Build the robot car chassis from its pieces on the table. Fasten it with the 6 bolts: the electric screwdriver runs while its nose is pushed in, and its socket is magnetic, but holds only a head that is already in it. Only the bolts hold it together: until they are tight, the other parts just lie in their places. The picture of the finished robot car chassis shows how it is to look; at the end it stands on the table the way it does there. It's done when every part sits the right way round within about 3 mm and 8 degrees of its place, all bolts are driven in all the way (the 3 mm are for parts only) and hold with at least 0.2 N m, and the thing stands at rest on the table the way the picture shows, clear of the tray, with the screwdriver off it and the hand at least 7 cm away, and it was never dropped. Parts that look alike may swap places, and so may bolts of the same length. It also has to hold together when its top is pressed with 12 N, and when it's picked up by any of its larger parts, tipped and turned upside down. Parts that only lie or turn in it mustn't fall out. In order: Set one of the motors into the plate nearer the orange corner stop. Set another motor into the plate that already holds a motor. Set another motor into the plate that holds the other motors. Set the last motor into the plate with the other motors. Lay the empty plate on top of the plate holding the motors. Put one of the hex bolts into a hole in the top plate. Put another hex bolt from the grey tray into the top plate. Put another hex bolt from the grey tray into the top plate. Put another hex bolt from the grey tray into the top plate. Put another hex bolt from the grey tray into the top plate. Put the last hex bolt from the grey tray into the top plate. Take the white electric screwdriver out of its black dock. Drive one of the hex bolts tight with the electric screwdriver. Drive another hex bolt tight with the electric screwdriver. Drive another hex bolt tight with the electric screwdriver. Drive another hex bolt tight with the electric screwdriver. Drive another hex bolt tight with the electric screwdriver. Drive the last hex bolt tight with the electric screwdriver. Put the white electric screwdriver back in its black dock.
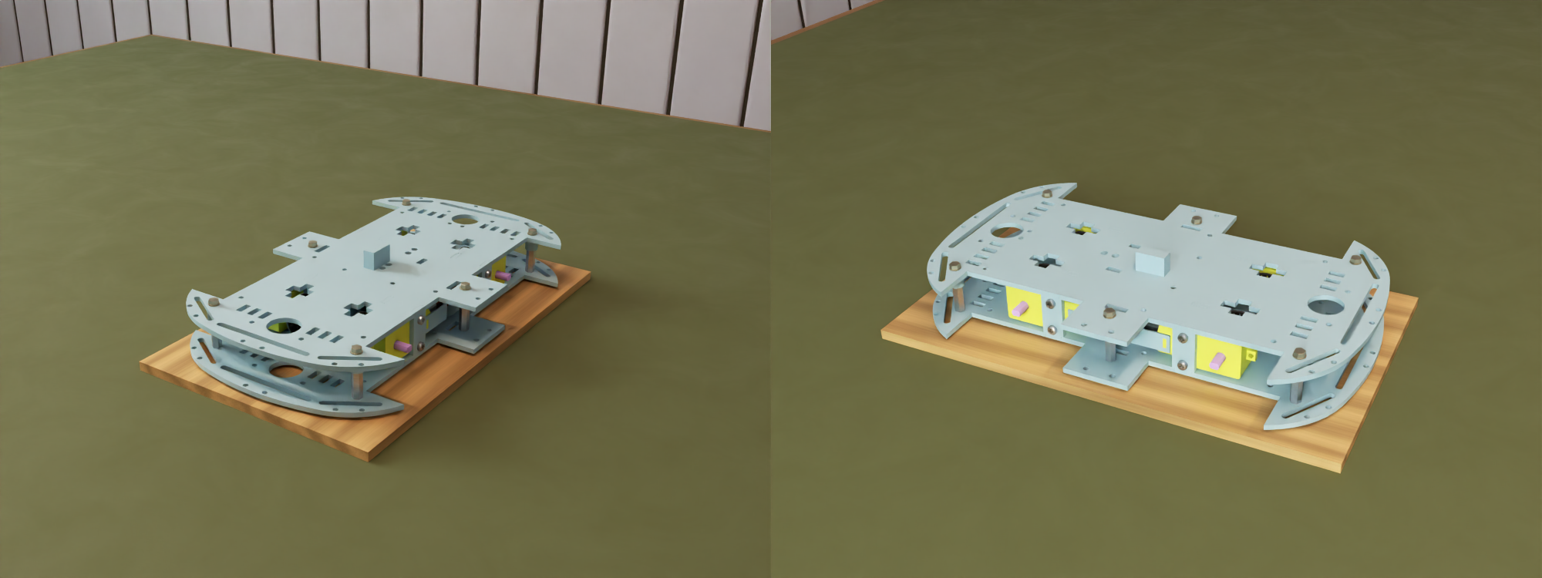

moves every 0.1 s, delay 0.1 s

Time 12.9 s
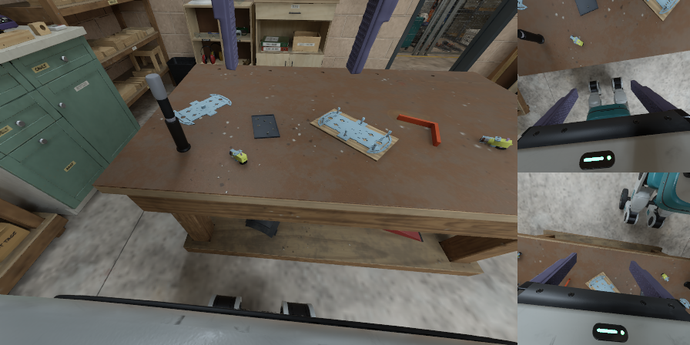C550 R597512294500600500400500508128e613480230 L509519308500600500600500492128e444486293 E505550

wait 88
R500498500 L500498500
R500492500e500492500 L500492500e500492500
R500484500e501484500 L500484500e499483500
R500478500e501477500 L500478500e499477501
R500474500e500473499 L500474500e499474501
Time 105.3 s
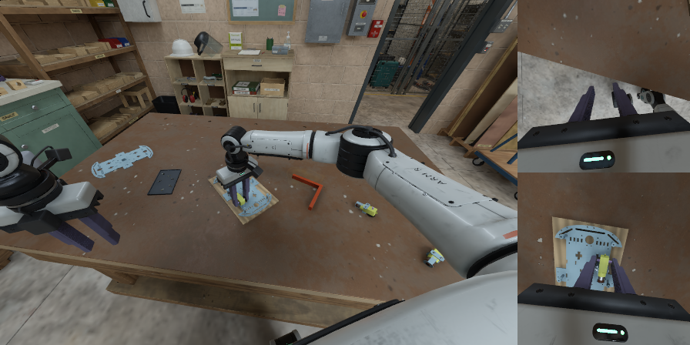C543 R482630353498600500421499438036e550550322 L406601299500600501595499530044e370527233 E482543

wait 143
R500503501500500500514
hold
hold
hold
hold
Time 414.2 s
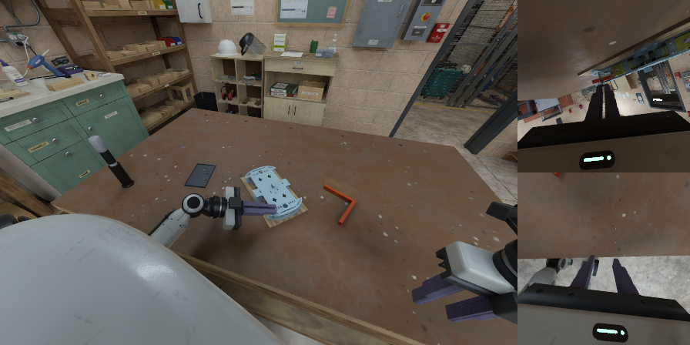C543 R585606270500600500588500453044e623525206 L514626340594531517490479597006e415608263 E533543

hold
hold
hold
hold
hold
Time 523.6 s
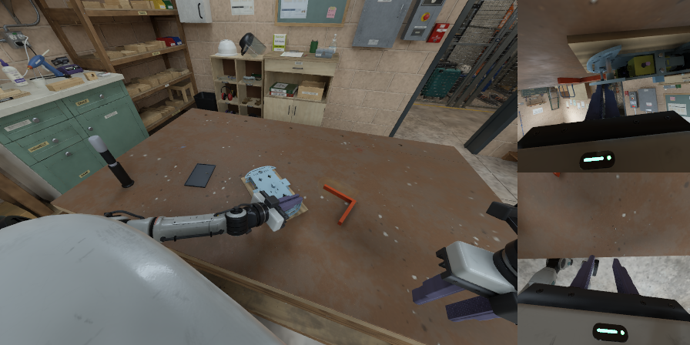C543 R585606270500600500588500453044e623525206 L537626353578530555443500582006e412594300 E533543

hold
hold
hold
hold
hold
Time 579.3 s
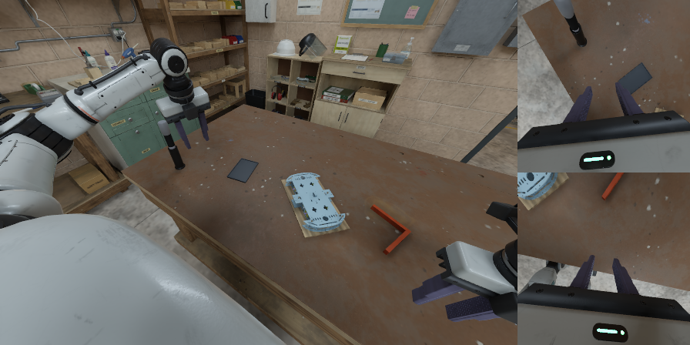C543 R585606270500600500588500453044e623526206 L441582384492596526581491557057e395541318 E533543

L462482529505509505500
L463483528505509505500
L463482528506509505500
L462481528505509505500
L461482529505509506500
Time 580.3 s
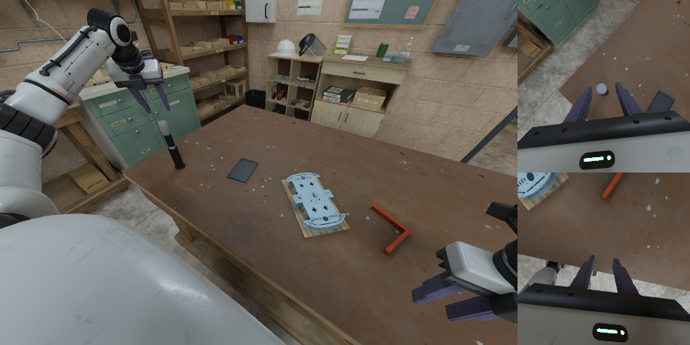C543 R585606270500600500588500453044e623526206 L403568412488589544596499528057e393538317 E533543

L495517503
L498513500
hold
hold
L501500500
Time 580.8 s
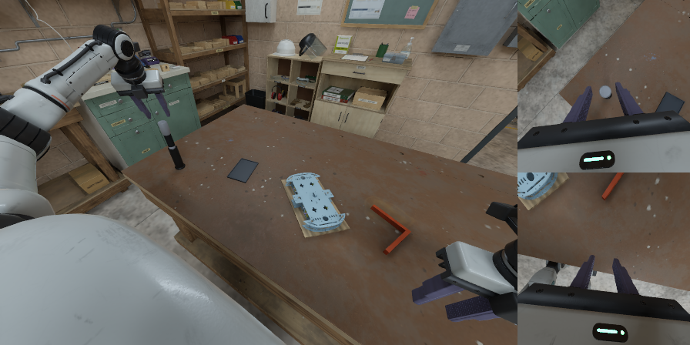C543 R585606270500600500588500453044e623526206 L402573413487588545596500528057e391539315 E533543

hold
L501500500500501500500
hold
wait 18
L500504500
L500512500
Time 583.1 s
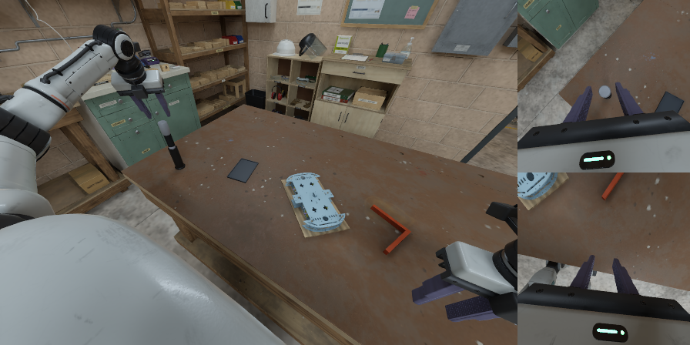C543 R585606270500600500588500453044e623526206 L402573413487588545596500527057e391539315 E533543

L499519501
L499523503
L499524504
L498524504
L498523503
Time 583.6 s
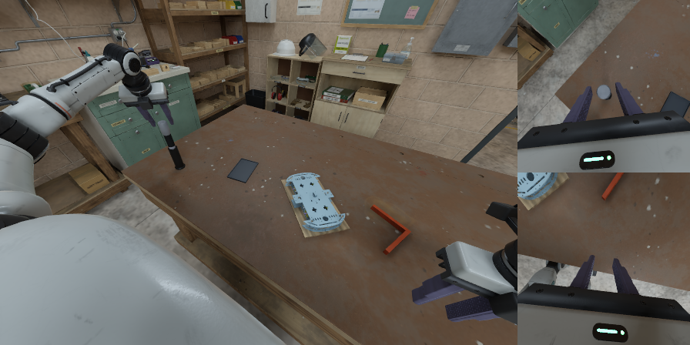C543 R585606270500600500588500453044e623526206 L402585414487588545596500527057e390540313 E533543

L499524503
L500523502
L501520502
L500513501
L500506500
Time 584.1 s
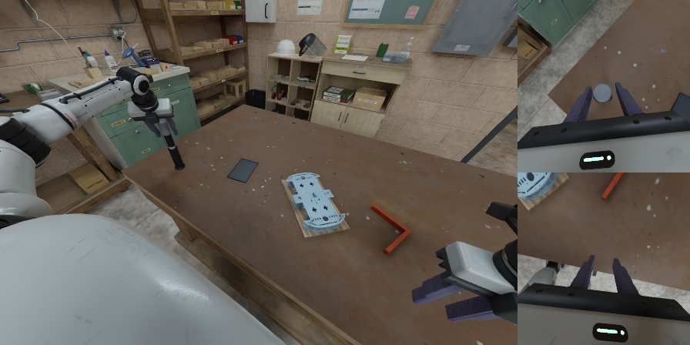C543 R585606270500600500588500453044e623526206 L401597416487588545596500527057e390542313 E533543

hold
hold
L500500500500500500460
L500500500500500500460
L500500500500500500460
L500500500500500500460
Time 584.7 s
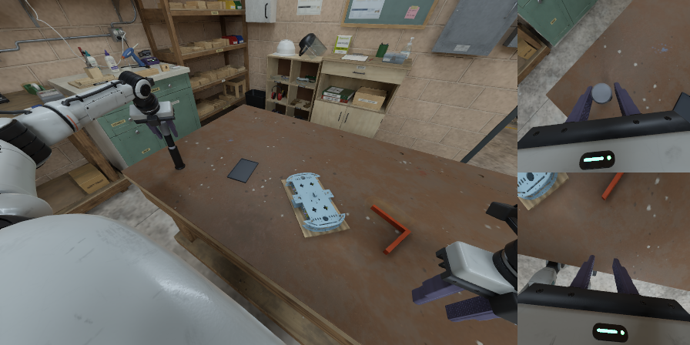C543 R585606270500600500588500453044e623526206 L401598416487588545596500527034e390542313 E533543

L500500500500500500490
L500500500500500500490
L500500500500500500490
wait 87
R499500502501499500460 L500497500
R496501509504497501460 L500487500
R492502517508494503460 L500474500
R488505526512491504500 L501464499
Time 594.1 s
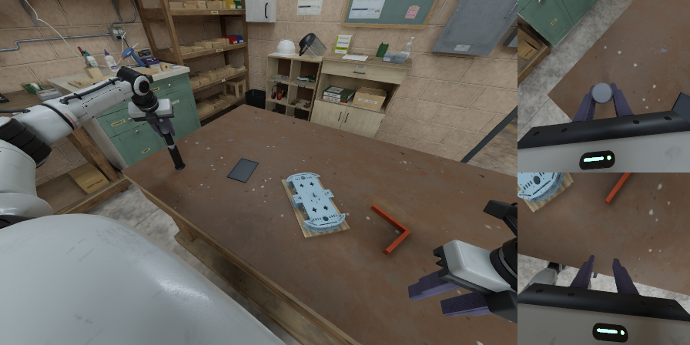C543 R583606274498600506591504458041e623527206 L401592416487588545596500527034e390541313 E533543

R485507534515489505460 L502461499
R482506539518487505500 L502460500
R481505540520487504500e501511502 L502460500
R480505540521487503500 L500459499e508493508
R480504541521487502500e499514505 L502461497
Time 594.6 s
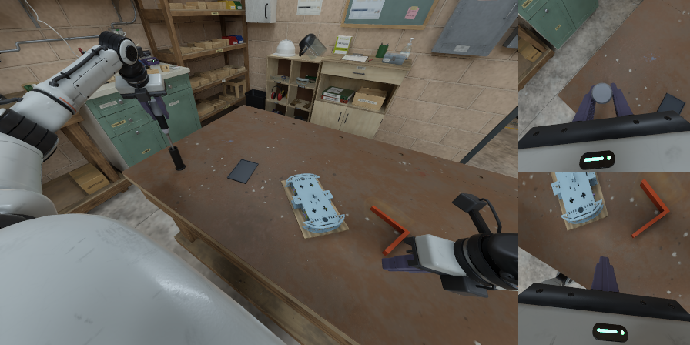C543 R573611295486592536597521485000e624535209 L402572415487588545596500527034e394539317 E533543

R481504542521487502500 L512470492500502500500
R482500543522488501500 L524479487501504500500
R482502541522489500500 L535491480501505500500
R482502541523490499500 L543500475500507500500
R481502541523490498500e494528512 L547503474499508500500
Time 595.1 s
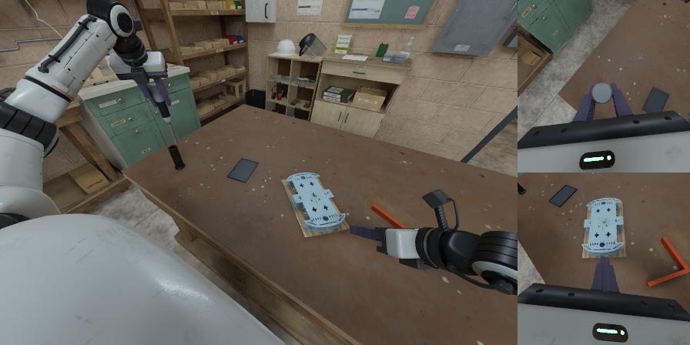C543 R563611318474571565596521516000e622544214 L417561407490588547598500519034e393538317 E533543

R480501540523491498500 L546503474499507499500
R481502539523492497500 L546504474499507499500e499499499
R483504536521493497500 L546504474499508500500
R487506529517495498500e482546504 L547503474500508499500
R490508522512498498500 L548504473500508499500
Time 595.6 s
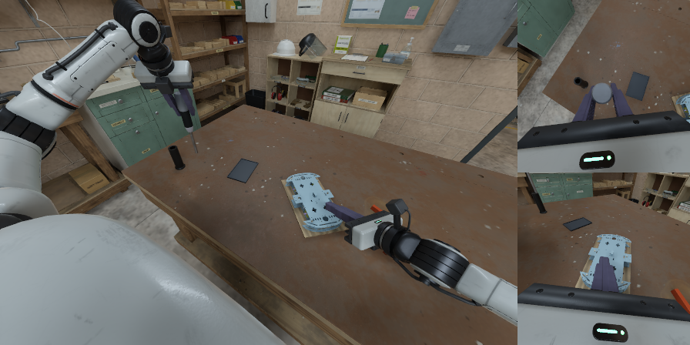C543 R553613338465544583593506536000e615565220 L442564392497588547600500505034e393539317 E533543

R493509515508499498500e483533500 L547503472499507500500
R496509511505499499500 L547503473499507500500
R497511510504500500500e487521500 L547503473500508499500
R497511510503500500500e486521501 L547504473500508499500
R497511508502500499500 L547503473499507500500
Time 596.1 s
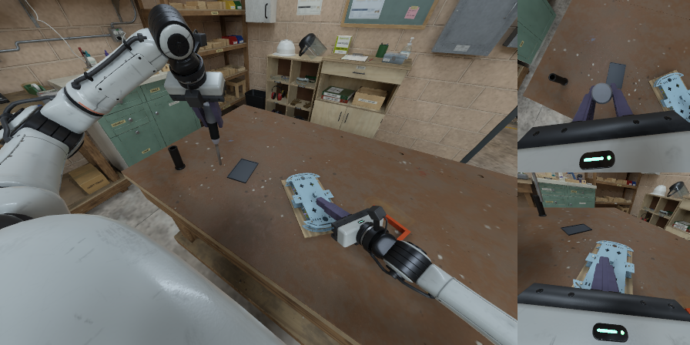C543 R550619345465537586593501538000e607578221 L468566377504588547600500491034e403542324 E533543

R498511507 L547504473499507500500e527501516
R497512506e491511503 L547504473500508500500e526495514
R497510504 L546504474500508499500e526492513
R499505502 L546505474500507499500e528490513
R501500501 L546505473500507499500e530487512
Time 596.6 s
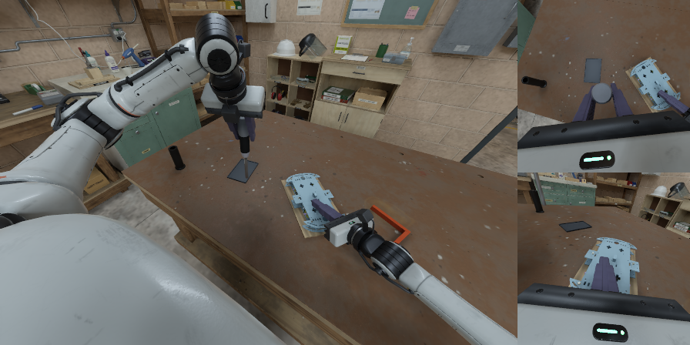C543 R549623348465536587593500538000e603582223 L494569363511588546597500478034e419539332 E533543

L546503473500508500500e533486510
L546501473499508500500e536486509
Re499503499 L545502473499507500500e536486507
L545503474500507499500
L546501475500508499500e540494503
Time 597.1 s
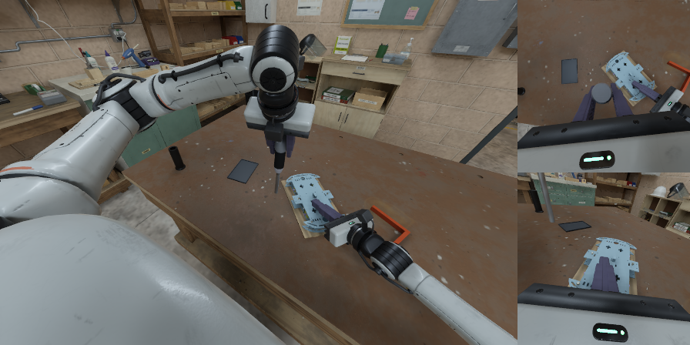C543 R549624348465536586593500537000e603583223 L520571348517588544593500464034e439533337 E533543

L545502475500508499500
L543505475500507500500
L539508477500506500500
L529511484500505499500
L517514490500504499500
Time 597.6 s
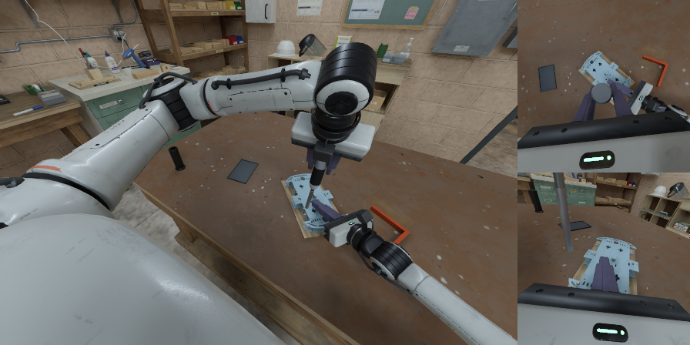C543 R549625348465536586593500537000e602584223 L542576336522588542588500453034e460534336 E533543

L509516494
L506518496
L503518497
L501514498e499504500
Re501503500 L500507499
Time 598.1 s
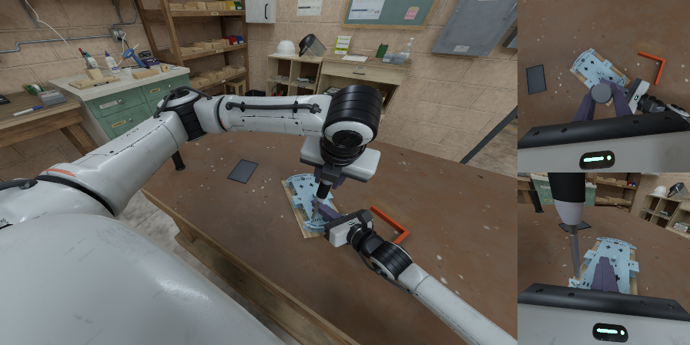C543 R549625348465536586593500537000e602584223 L545585334523588541588500452034e462539336 E533543

Le499500501
hold
hold
hold
hold
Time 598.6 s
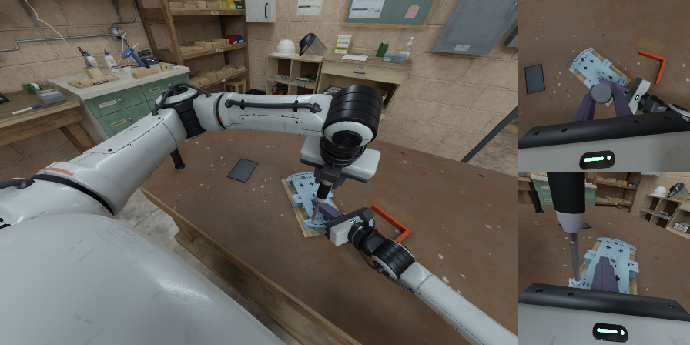C543 R549623348465536586593500537000e603583223 L545584334523588541588500452034e462537336 E533543

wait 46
R500503500
R500506500
R499505500
R499503500
R500502500
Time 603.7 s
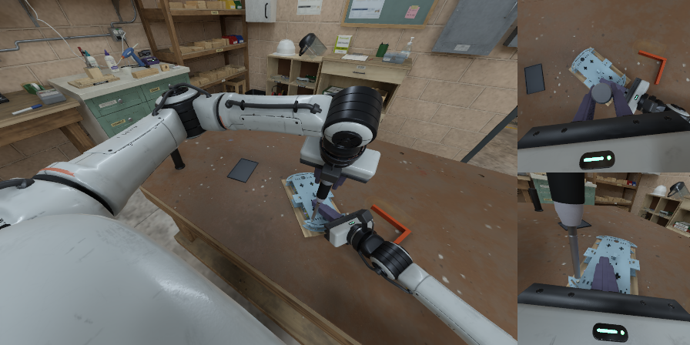C543 R549625348465536586593500537000e602584223 L545584334523588541588500452034e462537336 E533543

R500502500
R500502500
R500503500500500500500
R500504500
hold
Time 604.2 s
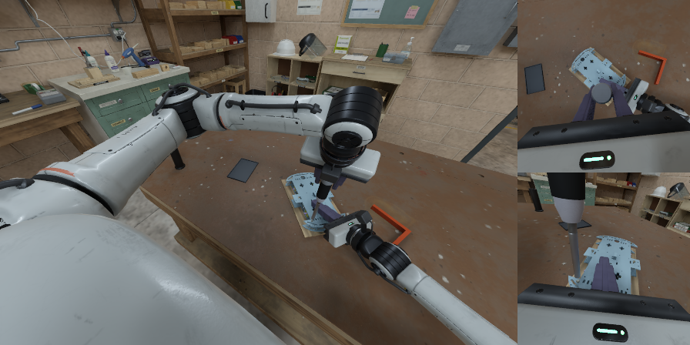C543 R549626348465535587593500538000e602585223 L545584334523588541588500452034e462537336 E533543

R501505499
hold
hold
hold
Re490512493
hold
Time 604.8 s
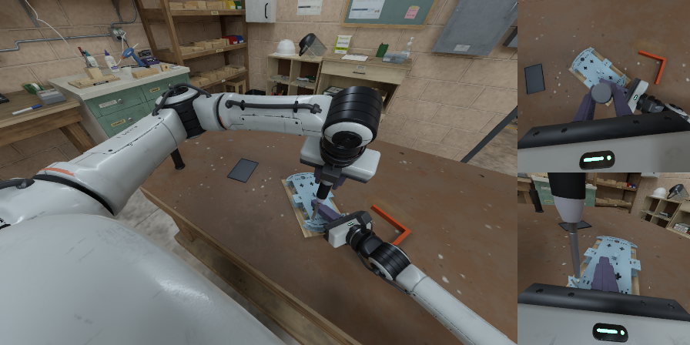C543 R549626348465535587593500538000e600587221 L545585334523588541588500452034e462537336 E533543

hold
hold
hold
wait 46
L500500500
L500505500
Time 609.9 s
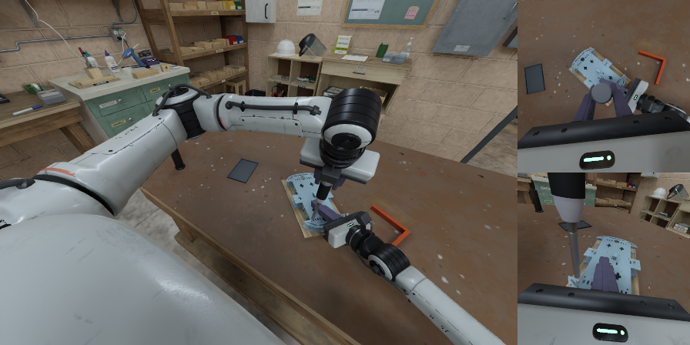C543 R549626348465535587593500538000e599588221 L545585334523588541588500452034e462537336 E533543

L500507500
L500504500
hold
L500500500
L501500500
L501500501
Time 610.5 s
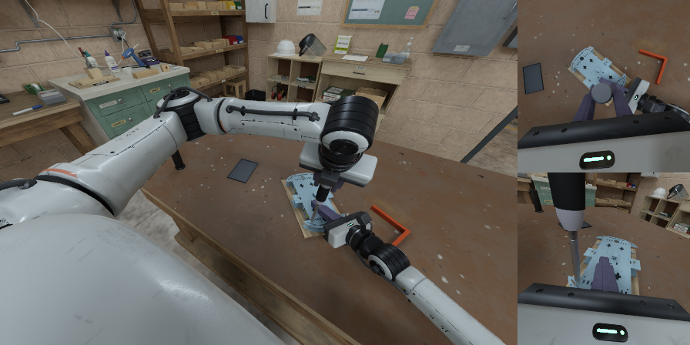C543 R549626348465535587593500538000e599588221 L545587334523588541588500452034e462539336 E533543

L500500502
L499500502
L498500501
L498500499
L498501498
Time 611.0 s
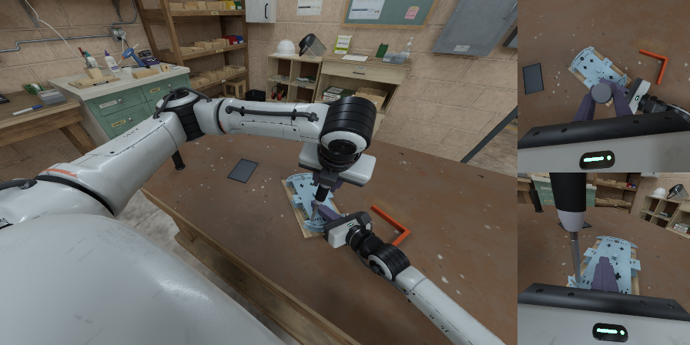C543 R549626348465535587593500538000e599588221 L545588334523588541588500452034e461539336 E533543

L500500498
L501500498
L502501498
L503501499
L503501501
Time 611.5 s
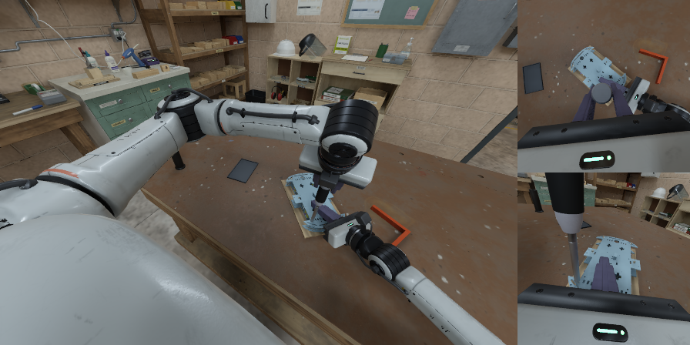C543 R549626348465535587593500538000e599588221 L545588333523588542588500452034e462539336 E533543

L502501503
R501506499 L500501504
L498501504
L497500502
L496500501
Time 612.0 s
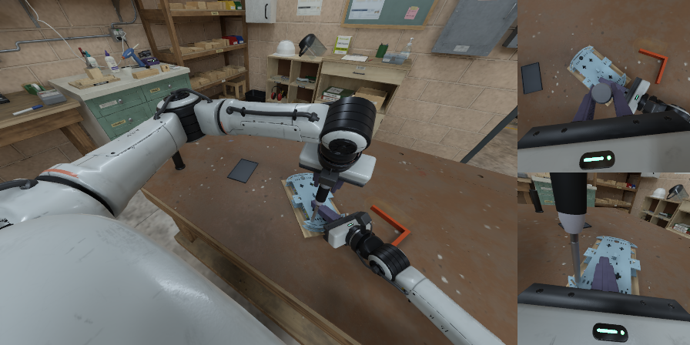C543 R549627349465534587593500538000e599588221 L545588334523589540588499452034e462539336 E533543

L499500499
L501500499
L502500499
hold
hold
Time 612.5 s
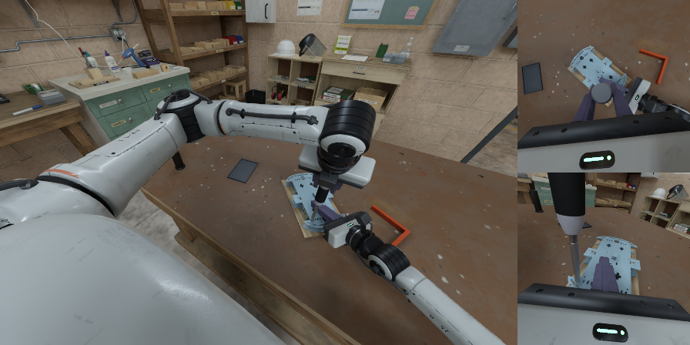C543 R549626348465534587593500538000e599588221 L545589334523588541588500452034e462540336 E533543

hold
Le510558490
hold
hold
hold
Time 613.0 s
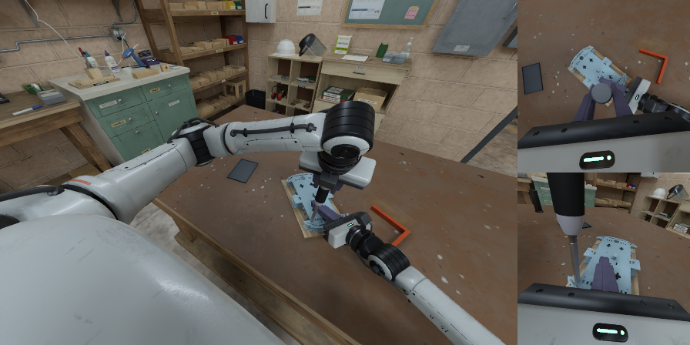C543 R549627348465534587593500538000e599588221 L545589334523588541588500452034e464554333 E533543

hold
hold
hold
hold
hold
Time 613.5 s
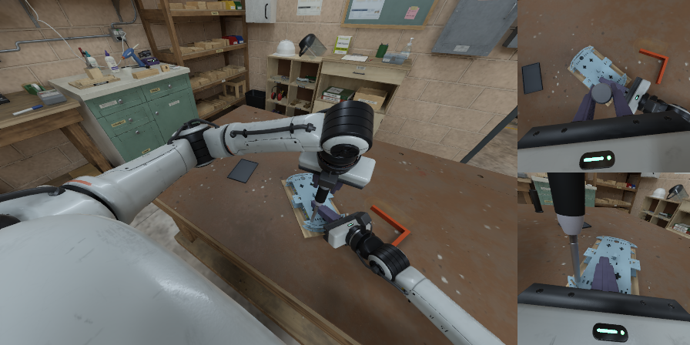C543 R549627348465534587593500538000e599588221 L545589334523588541588500452034e464554333 E533543

hold
hold
hold
hold
hold
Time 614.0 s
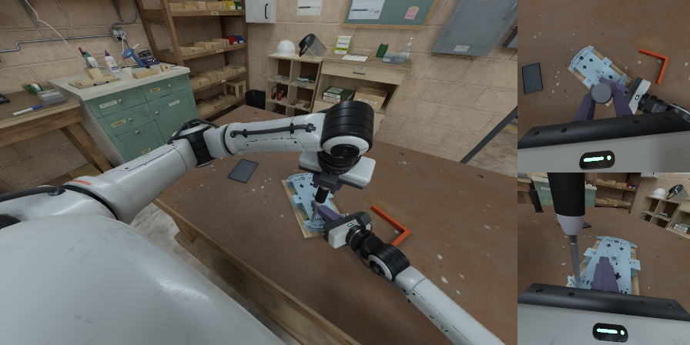C543 R549627348465534587593500538000e599588221 L545589334523588541588500452034e464554333 E533543

hold
hold
hold
hold
hold
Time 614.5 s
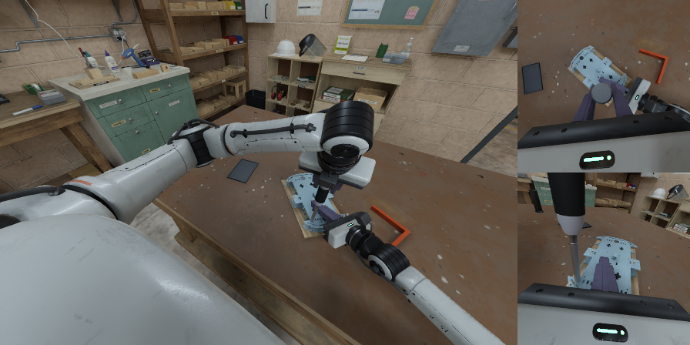C543 R549627348465534587593500538000e599588221 L545589334523588541588500452034e464554333 E533543

hold
hold
hold
hold
hold
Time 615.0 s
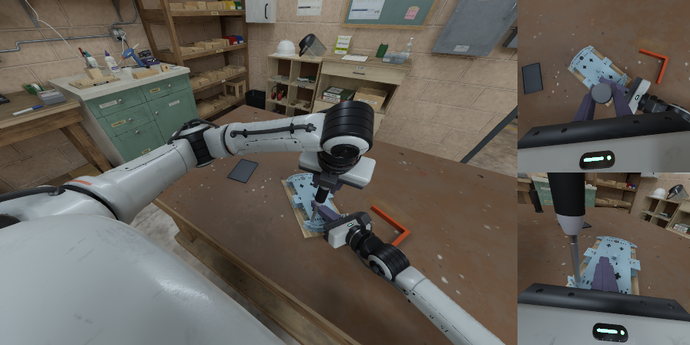C543 R549627348465534587593500538000e599588221 L545589334523588541588500452034e464554333 E533543

hold
hold
hold
hold
hold
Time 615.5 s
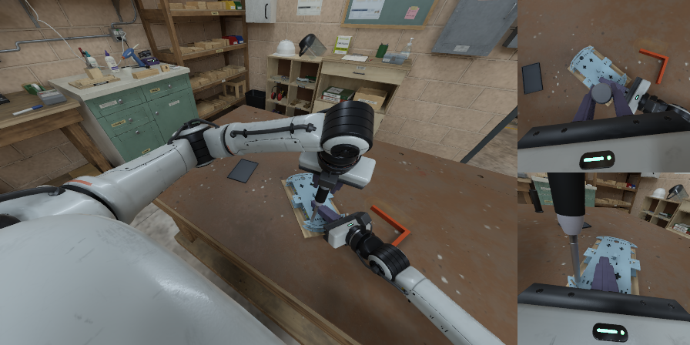C543 R549627348465534587593500538000e599588221 L545589334523588541588500452034e464554333 E533543

hold
hold
hold
hold
hold
hold
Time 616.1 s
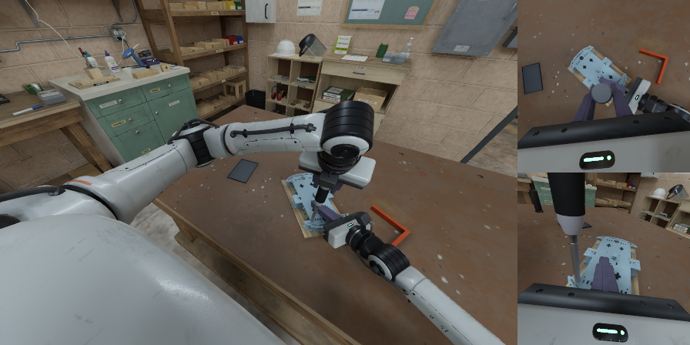C543 R549627348465534587593500538000e599588221 L545589334523588541588500452034e464554333 E533543

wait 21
L500501500
L500503500
L500505500
L500506500
hold
L500506501
hold
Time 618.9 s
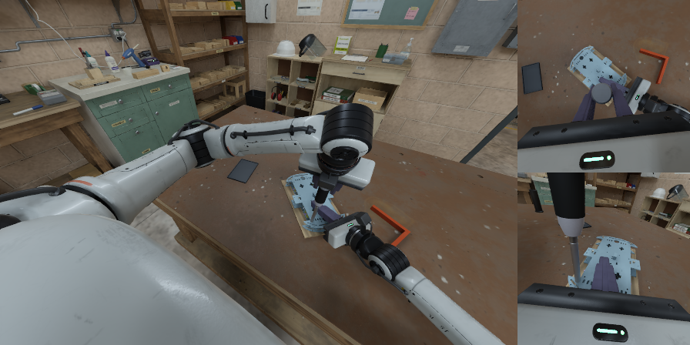C543 R549627349465534587593500538000e599588221 L545589334523588541588500452034e464555334 E533543

L500506501
hold
L500506500
hold
L500506501
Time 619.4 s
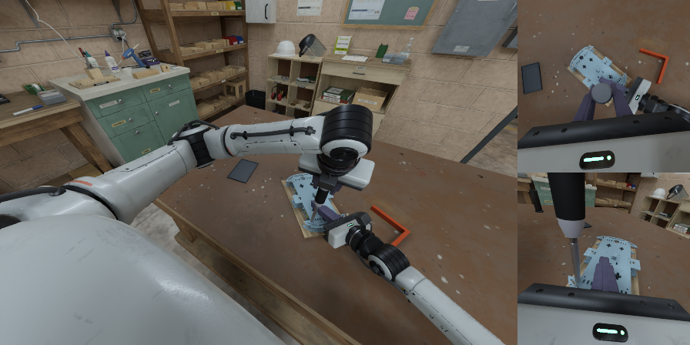C543 R549627349465534587593500538000e599588221 L545590334523588542588500452034e464555334 E533543

L500507501
hold
hold
hold
hold
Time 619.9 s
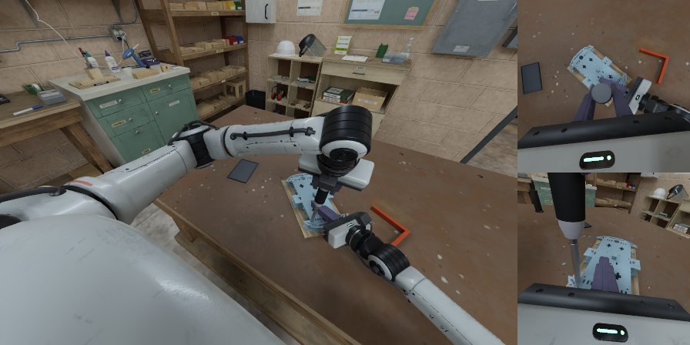C543 R549627349465534587593500538000e599588221 L545590334523588541588500452034e464555334 E533543

hold
hold
hold
L500506501
hold
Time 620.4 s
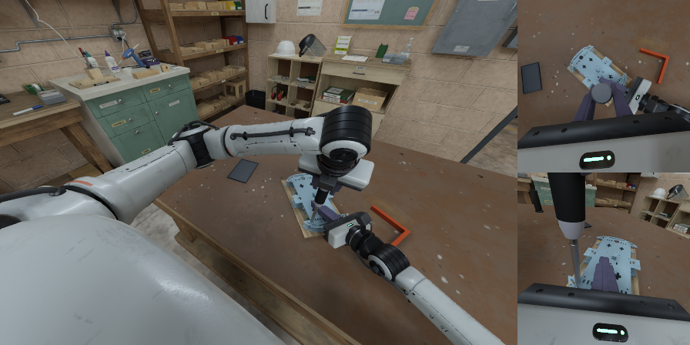C543 R549627349465534587593500538000e599588221 L545590334523588541588500452034e464555334 E533543

L500507500
hold
hold
hold
R500507499 L500506501
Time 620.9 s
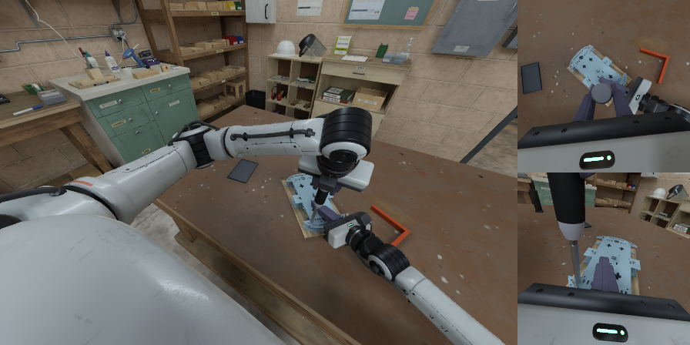C543 R549627349465534587593500538000e599588221 L545590334523588542588500452034e464555333 E533543

hold
R501507499
L500507501
hold
hold
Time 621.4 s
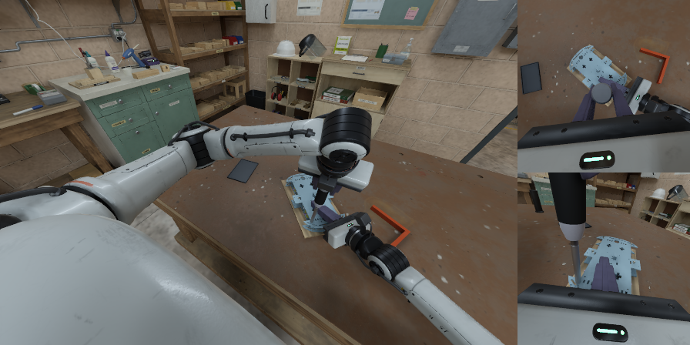C543 R549627349465534587593500538000e599589221 L545591334523588541588500452034e464555333 E533543

hold
hold
hold
hold
hold
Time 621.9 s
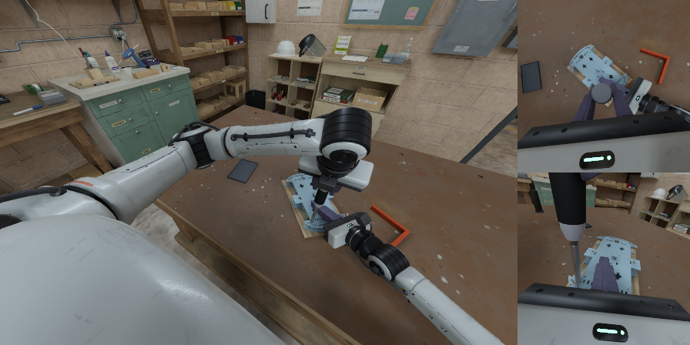C543 R549627349465534587593500538000e599589221 L545591334523588541588500452034e464556333 E533543

hold
hold
hold
hold
hold
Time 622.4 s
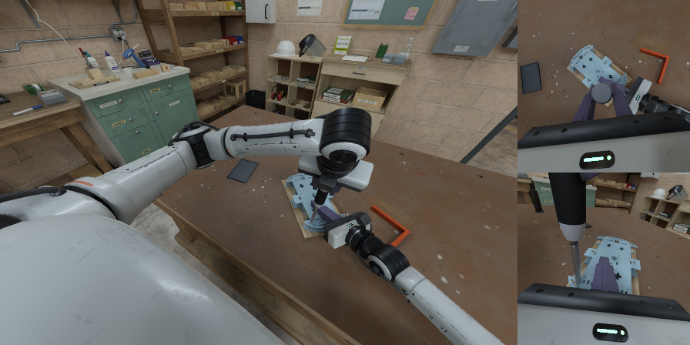C543 R549627349465534587593500538000e599588221 L545591334523588541588500452034e464556333 E533543

hold
L500507500
hold
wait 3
Le517566470
hold
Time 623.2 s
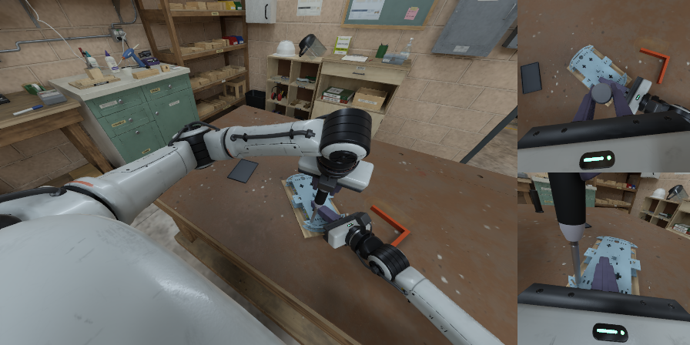C543 R549627349465534587593500538000e599589221 L546590334523588542587500451034e468565330 E533543

hold
hold
hold
hold
hold
hold
